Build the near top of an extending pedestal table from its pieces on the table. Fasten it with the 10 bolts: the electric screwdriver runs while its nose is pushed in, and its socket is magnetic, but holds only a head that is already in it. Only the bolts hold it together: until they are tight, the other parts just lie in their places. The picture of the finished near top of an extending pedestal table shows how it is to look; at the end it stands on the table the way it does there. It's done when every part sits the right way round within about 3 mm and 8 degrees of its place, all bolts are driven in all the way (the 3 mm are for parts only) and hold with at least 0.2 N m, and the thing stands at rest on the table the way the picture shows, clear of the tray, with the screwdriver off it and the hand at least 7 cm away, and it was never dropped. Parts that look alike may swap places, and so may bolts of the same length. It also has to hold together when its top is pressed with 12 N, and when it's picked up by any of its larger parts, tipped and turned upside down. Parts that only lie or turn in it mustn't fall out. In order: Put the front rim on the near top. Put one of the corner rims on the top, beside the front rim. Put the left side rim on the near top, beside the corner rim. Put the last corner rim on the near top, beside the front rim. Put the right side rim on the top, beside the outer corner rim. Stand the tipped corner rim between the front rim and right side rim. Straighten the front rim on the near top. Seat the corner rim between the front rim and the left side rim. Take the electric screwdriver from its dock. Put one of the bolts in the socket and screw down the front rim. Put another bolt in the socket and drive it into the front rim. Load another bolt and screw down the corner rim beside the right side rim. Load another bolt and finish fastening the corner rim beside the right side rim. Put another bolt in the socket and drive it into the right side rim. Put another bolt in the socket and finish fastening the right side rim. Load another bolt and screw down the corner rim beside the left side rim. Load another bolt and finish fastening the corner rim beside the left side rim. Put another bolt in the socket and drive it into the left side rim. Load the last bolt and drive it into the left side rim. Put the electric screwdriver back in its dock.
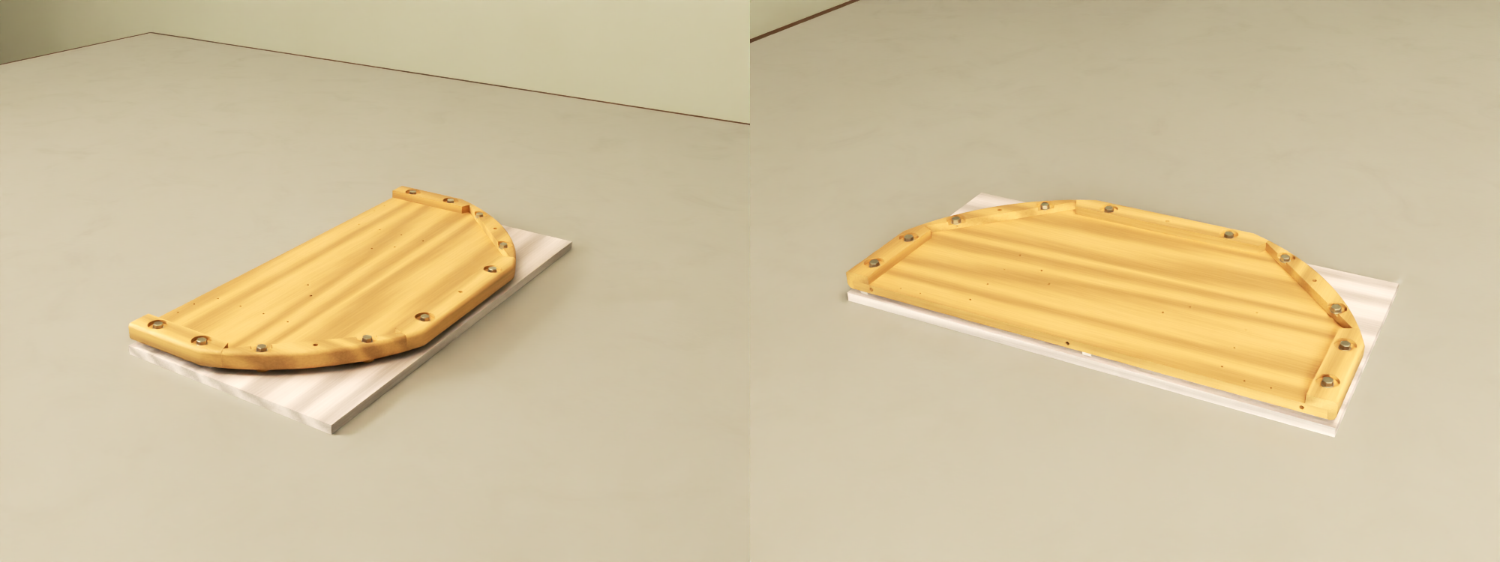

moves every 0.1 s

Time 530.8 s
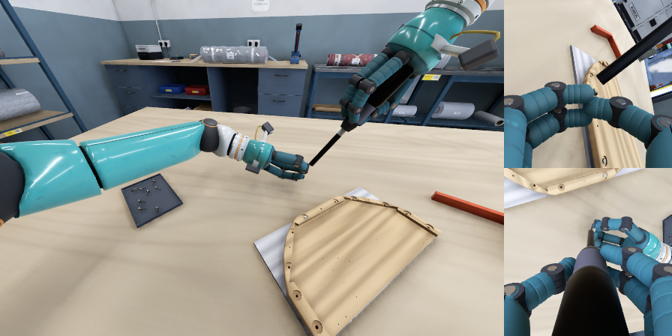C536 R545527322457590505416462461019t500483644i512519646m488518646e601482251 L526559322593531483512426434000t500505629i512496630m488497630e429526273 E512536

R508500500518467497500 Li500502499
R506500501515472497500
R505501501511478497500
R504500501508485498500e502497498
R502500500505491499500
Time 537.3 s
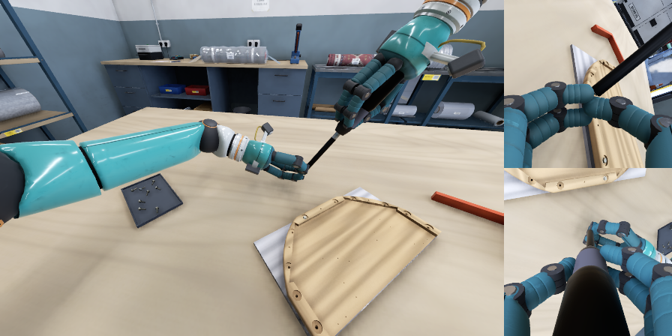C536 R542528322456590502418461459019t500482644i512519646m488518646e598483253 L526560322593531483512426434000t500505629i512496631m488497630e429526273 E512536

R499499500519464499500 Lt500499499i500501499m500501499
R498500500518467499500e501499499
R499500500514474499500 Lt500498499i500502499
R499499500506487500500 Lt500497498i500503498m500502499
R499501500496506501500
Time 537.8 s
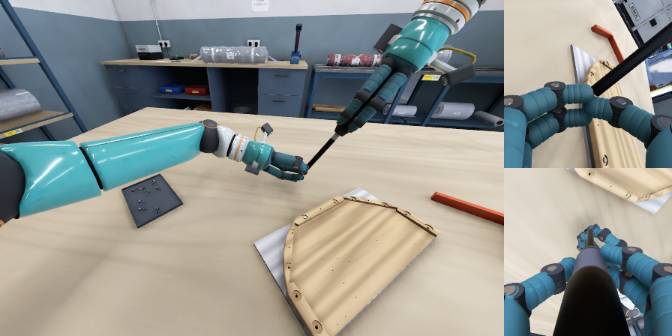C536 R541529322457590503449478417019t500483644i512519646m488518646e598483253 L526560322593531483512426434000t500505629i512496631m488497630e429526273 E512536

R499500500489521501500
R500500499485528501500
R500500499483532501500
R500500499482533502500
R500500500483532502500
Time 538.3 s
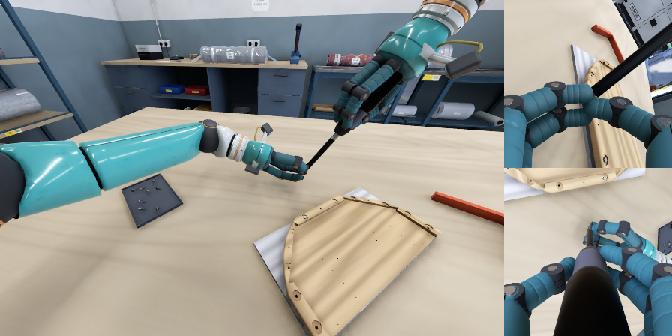C536 R542529322456590501415459466019t500482644i512519646m488518646e598483253 L526560322593531483512426434000t500505629i512496631m488497630e429526273 E512536

R500501500485528501500i500477491e501497501
R500500499489520501500
R500500499495510501500
hold
hold
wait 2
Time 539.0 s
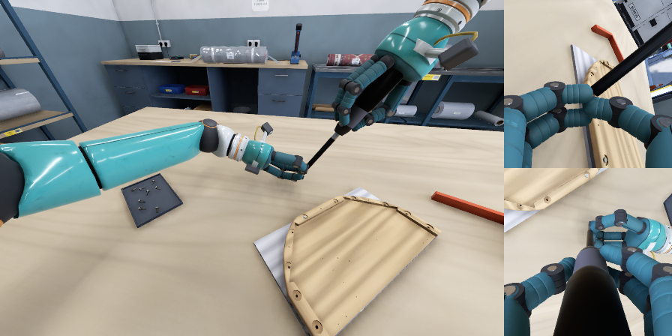C536 R542529322455590501411456494019t500482644i512519646m488518646e598482253 L526560322593531483512426434000t500505629i512496631m488497630e429526273 E512536

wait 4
Ri500476490 Lt500498499i500502499
Lt500499500i500501500m500501500
Lt500501500i500499500m500499500
Lt500503500i500497500m500497500
Lt500505500i500496500m500496500
Lt500507500i500494500m500494500
Lt500509501i500492500m500493500
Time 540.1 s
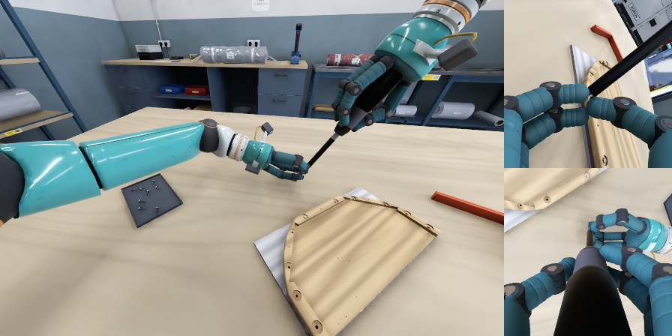C536 R542529322455590501411456493019t500482644i512519646m488518646e598482253 L526559322593531483512426434000t500509629i512492631m488493630e429526273 E512536

Lt500509501i500495500
Lt500507501m500496500
R501499500499500500500 Lt500502500
Li500498500m500497500
hold
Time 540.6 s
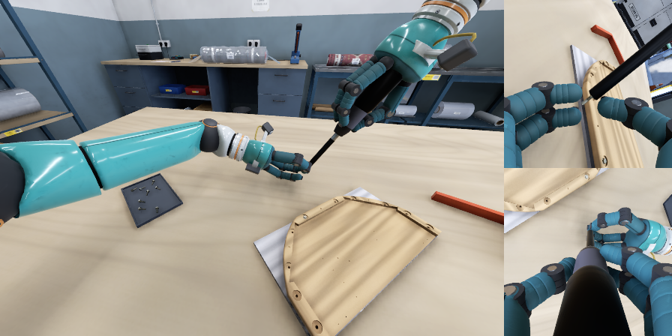C536 R542529322455589500411455494019t500483644i512519646m488518646e598482254 L526559322593531483512426434013t500516629i512486631m488486630e429526273 E512536

hold
R501496500
R502494500
R503493500
R504493500
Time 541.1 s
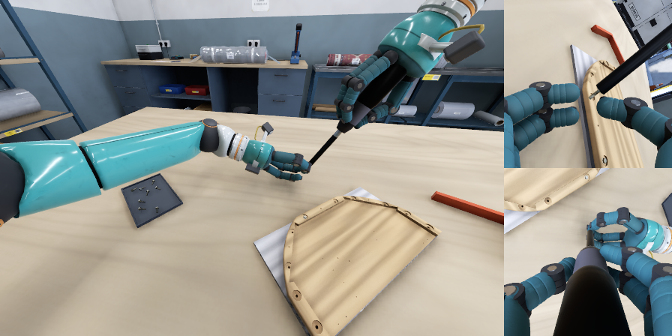C536 R543527322455589500411455494019t500483644i512519646m488518646e598481253 L526560322593531483512426434014t500516629i512485631m488485630e429526273 E512536

R503494500
R502496500
hold
R501498500
hold
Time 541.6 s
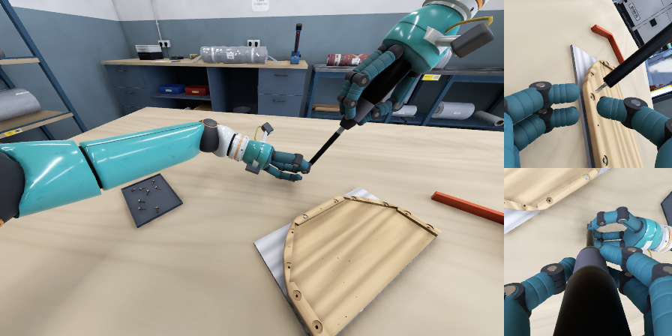C536 R543525322455589500411455494019t500483644i512519646m488518646e599480253 L526560322593531483512426434014t500516629i512485631m488485630e429526273 E512536

hold
hold
hold
hold
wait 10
R502496499 L495499501
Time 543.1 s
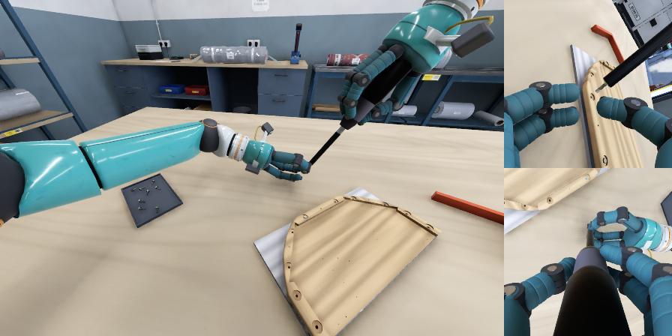C536 R543525322455589500411455494019t500483644i512519646m488518646e599480253 L526560322593531483512426434014t500516629i512485631m488485630e429526273 E512536

R504491498500500499500 L490497502t500502500i500498500m500498500
R502492495499500493500 L483490501503500499500e481498500
R498497491498500486500 L479481498508501498500i500498500m500498500
R494500487498500482500 L483471492517501497500t500508501i500492500m500492500
R492502485498500479500 L492462486526501495500t500502500i500498500m500498500
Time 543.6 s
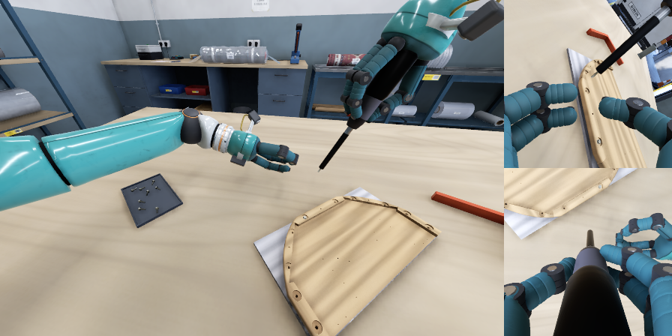C536 R544524319468595499405468495019t500483644i512519646m488518646e598475255 L519553322594531485511433427018t500518629i512483631m488483630e417526271 E512536

R493504484497500479500 L498458482531501494500t500510501i500491500m500491500
R493506485497500480500 L500458482532501495500t500503500i500499500m500499500
R495510489498500485500 L501459483530501496500t500509500i500491500m500491500
R497515494499500491500 L503461484529501497500t500500499i500499500m500499500
R500515497 L508473488521501498500t500508501i500491500m500491500
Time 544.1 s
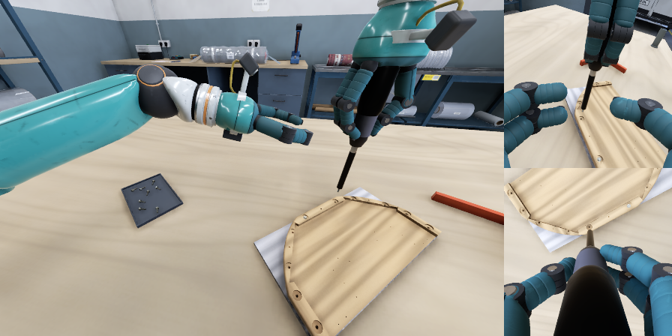C536 R541529312503600494400503495019t500483644i512519646m488518646e591473260 L518529313596526502505489401037t500528629i512474631m488474631e404526266 E512536

R500511499 L514486493512501498500t500509506i500487509m500487509
R501505500 L514495497506500499500t500512509
L511499499
R500499500 L506500500t500504504
Rm500477490
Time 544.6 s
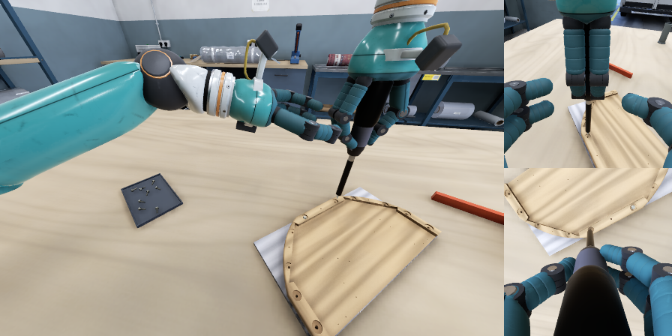C536 R542532311503600494400503495019t500483644i512519646m488518646e591474260 L524525311597525505505501400061t500539638i512461640m488461639e407526267 E512536

hold
hold
hold
hold
hold
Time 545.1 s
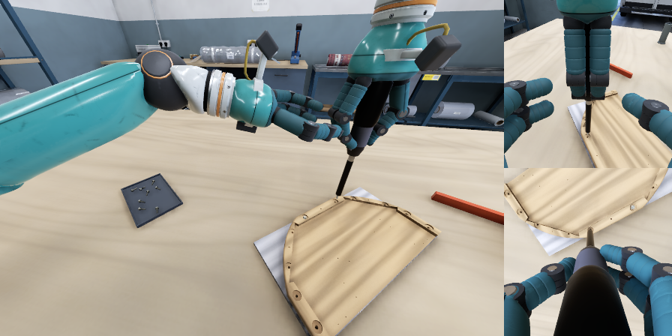C536 R541532311503600494400503495019t500483644i512519646m488518646e591474260 L524525311597525505505500400062t500540639i512461640m488461640e407526267 E512536

hold
hold
hold
hold
hold
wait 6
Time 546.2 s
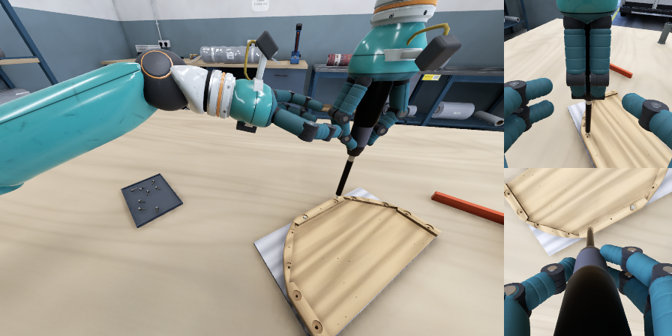C536 R541532311503600494400503495019t500483644i512519646m488518646e591474260 L524525311597525505505500400062t500540639i512461640m488461640e407526267 E512536

hold
hold
hold
hold
hold
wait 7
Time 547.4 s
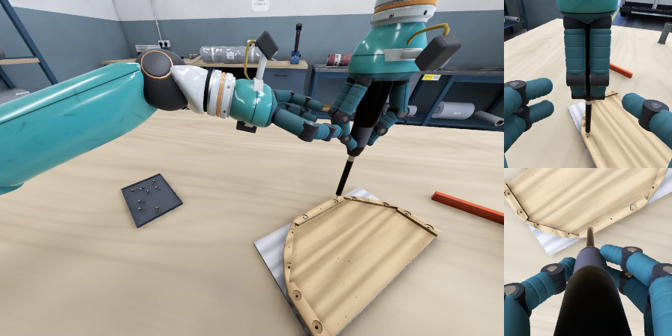C536 R541532311503600494400503495019t500483644i512519646m488518646e591474260 L524525311597525505505500400062t500540639i512461640m488461640e407526267 E512536

R499501500
R499502500e499497501
R499502499i500475489
R500501499
R500503499
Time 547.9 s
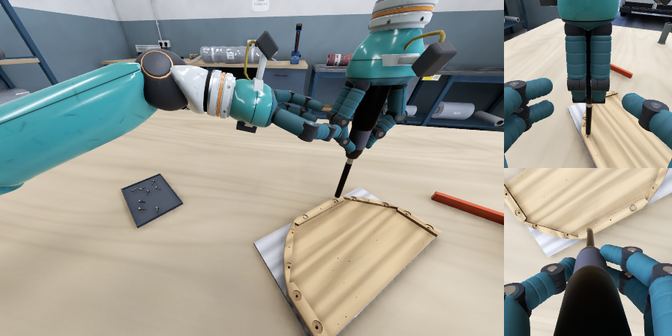C536 R541534311503600494400503495019t500483644i512519646m488518646e591474260 L524525311597525505505500400062t500540639i512461640m488461640e407526267 E512536

R499503500
hold
R500500500
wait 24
R500500501
R501500501
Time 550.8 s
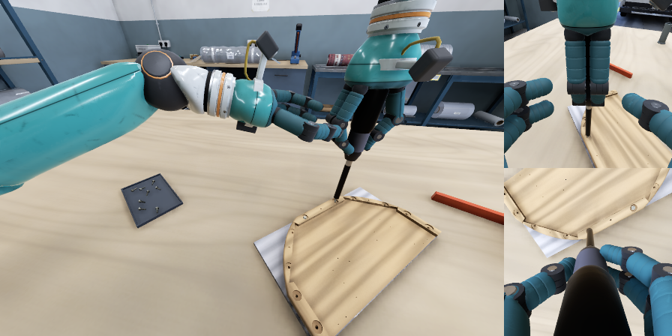C536 R541535311503600494400503495019t500483644i512519646m488518646e590475260 L524525311597525505505500400062t500540639i512461640m488461640e407526267 E512536

R501500500
hold
R500500499
R500500500
hold
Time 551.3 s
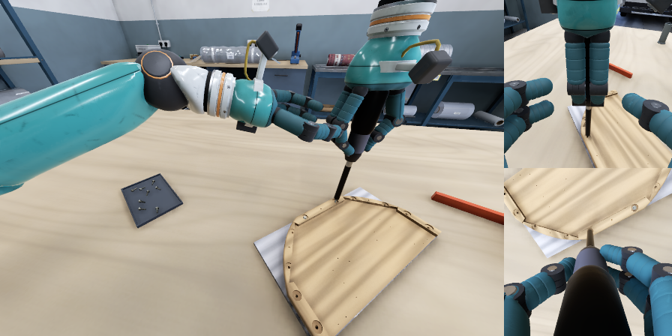C536 R541535311503600494400503495019t500483644i512519646m488518646e591475260 L524525311597525505505500400062t500540639i512461640m488461640e407526267 E512536

hold
R500499500
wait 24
R500500500
hold
R500501499
R500501499
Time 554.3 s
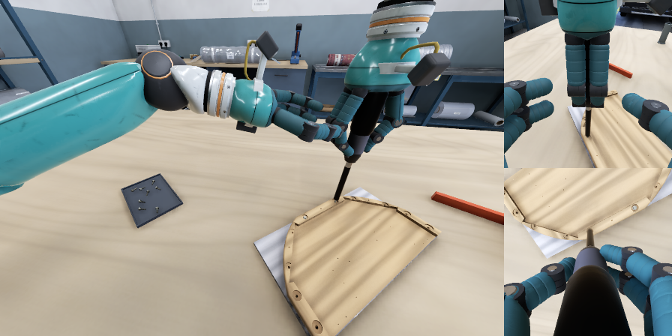C536 R541536311503600494400503495019t500483644i512519646m488518646e591475260 L524525311597525505505500400062t500540639i512461640m488461640e407526267 E512536

R500501500
hold
R500500500
R500500500
R500501501
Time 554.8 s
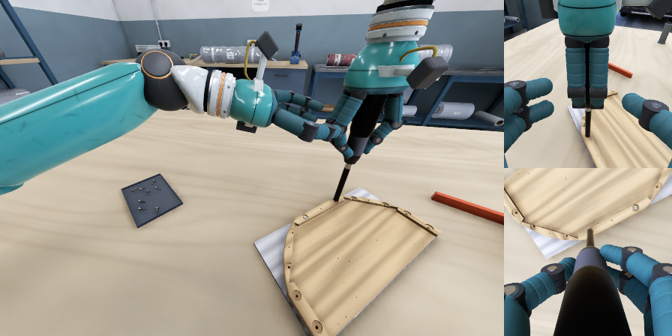C536 R541536311503600494400503495019t500483644i512519646m488518646e591476260 L524525311597525505505500400062t500540639i512461640m488461640e407526267 E512536

hold
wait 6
Rt500524488i500477490m500480491 L501500500
Rt500520491i500480492m500483493 L506500500500500498500
R500500500t500517493i500483493m500485494 L512500500500500495500m500501500
Rt500516494i500484494m500487495 L519501501501500493500
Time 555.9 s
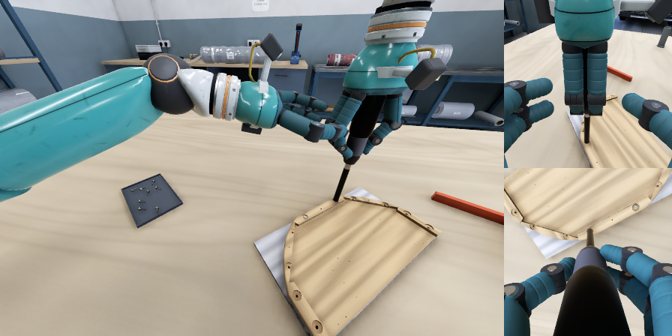C536 R541537311503600494400503495019t500482644i512519646m488518646e590476260 L526525311597522505505500400062t500540639i512461640m488461640e410528267 E512536

R500501500t500514495i500485495m500488496 L524502502501500492500i500501499m500501499
Rt500514495i500486495m500489496 L525502501500500491500t500499499
Rt500513495 L523502501500500491500t500497496i500505493m500505493
Ri500487495 L520502502501500492500t500495493i500505493
Rm500490496 L517502502501500494500t500490492i500505493m500505493
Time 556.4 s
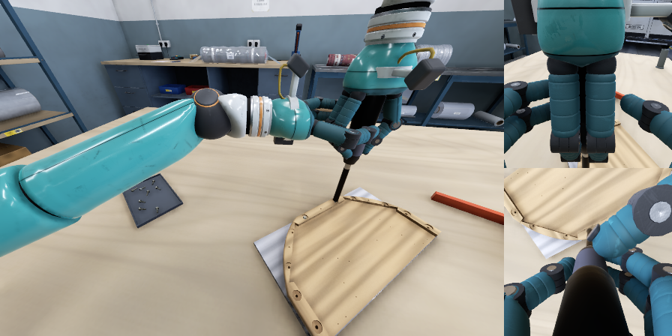C536 R541537311503600494400503495020t500482645i512519646m488518646e590476260 L540526311600505504504500400054t500537635i512466635m488466634e424534263 E512536

Rt500512496 L512501501500499496500t500492494i500504496m500504496
Rm500490497 L508500501500499497500t500500498i500505498m500505498
Ri500488496 Lt500503499
Lt500502500
L499500500500500500500t500498500i500503500m500503500
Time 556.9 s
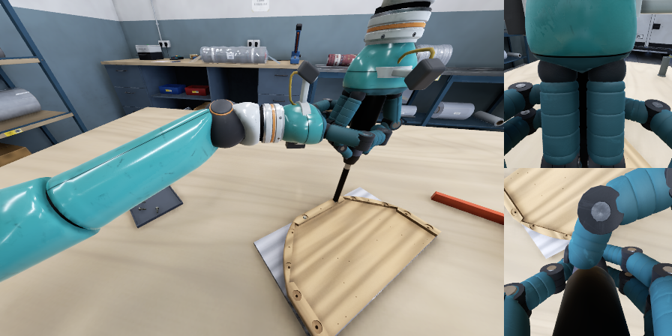C536 R541537311503600494400503495020t500482645i512519646m488518646e590476260 L543526312600500505505500400045t500533629i512471631m488471631e429536261 E512536

L500500500t500496500i500505500m500505500
Li500505500m500505500
Lt500494500i500505500m500505500
Li500502500m500505500
Li500499500m500505500
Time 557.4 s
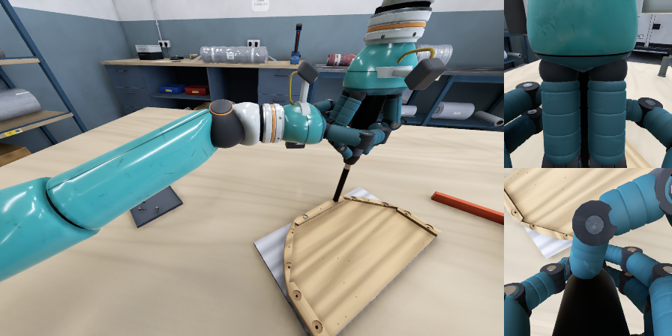C536 R541537311503600494400503495020t500481645i512519646m488518646e590476260 L543526312600500505505500400034t500528629i512476631m488476631e429536261 E512536

R500502500 Lt500497500i500499500m500500499
Lt500500499i500503499m500502499
Rm500491497 Lt500496498i500506498m500505498
Lt500493497i500509497m500509497
Lt500493497
Lt500492497i500508497m500509497
Lt500492497
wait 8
R501503500 L500501500
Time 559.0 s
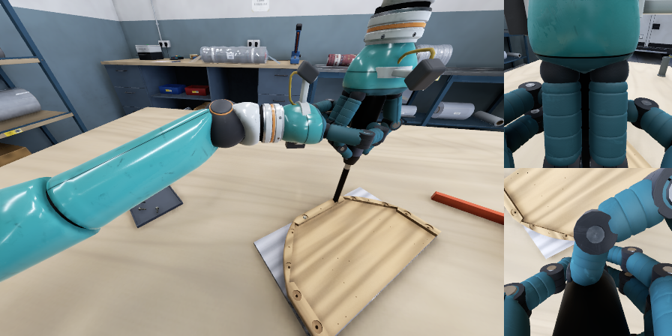C536 R541537311503600494400503495020t500482645i512519646m488518646e590476260 L543526312600500505505500400029t500524629i512478630m488479631e429536261 E512536

R501504501 L500502500
R501505501 L500502500
L500502499m500509496
R500504500
hold
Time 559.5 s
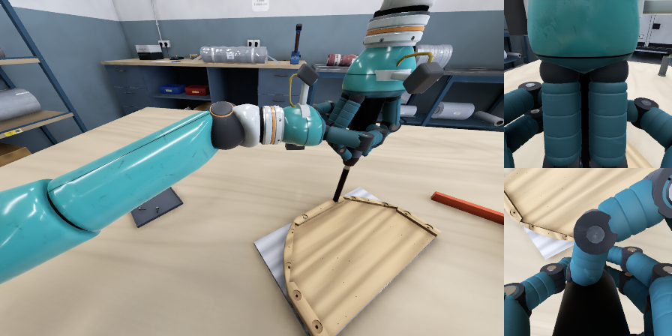C536 R541538311503600494400503495020t500482645i512519646m488518646e590476260 L543527312600500505505500400029t500524629i512478630m488479631e429536261 E512536

L501501499
R501503500 L501501499
hold
L500501499
L500502500
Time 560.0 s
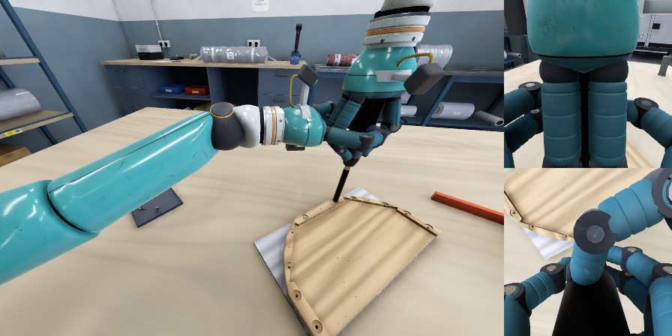C536 R541538311503600495400503495020t500482645i512519646m488518646e591476260 L543527311600500505505500400029t500524629i512478630m488479631e429536261 E512536

hold
L499502500
R501503500
L499502500
R501503501
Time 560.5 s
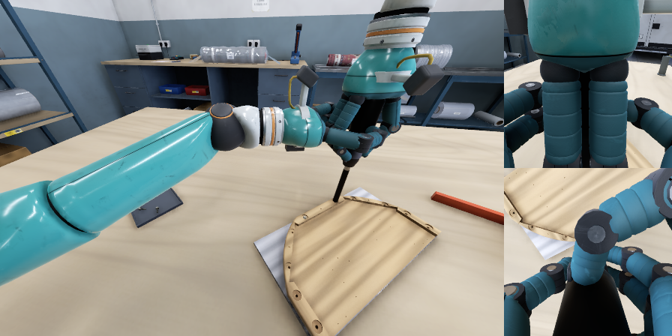C536 R541538311503600495400503495020t500482645i512519646m488518646e591476260 L543527311600500505505500400029t500524629i512478630m488479631e429536261 E512536

L500502501
R501503501 L500502500
hold
hold
R501503501
